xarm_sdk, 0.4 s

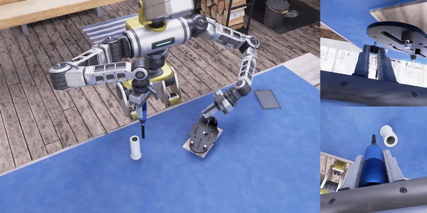R 347 -228 996, 0 0 -100, 57 -82 0, 34. L 347 100 833, -19 -79 -58, 97 -23 0, 14. Base. Camera 1171 -601 1854, -65 36 -68, 48 88 0
right.set_servo_cartesian([347.3, -227.6, 996.4, 180.0, -0.1, 34.9])
right.set_gripper_position(264)
left.set_servo_cartesian([346.9, 99.7, 832.9, -179.8, 54.4, 76.8])
left.set_gripper_position(111)
base.move(0.0, 0.0, 0.0)

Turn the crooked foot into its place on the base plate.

right.set_servo_cartesian([347.2, -227.6, 997.4, 179.9, -0.1, 34.9])
right.set_gripper_position(3)
left.set_servo_cartesian([345.8, 99.9, 829.7, -180.0, 55.7, 77.2])
left.set_gripper_position(0)
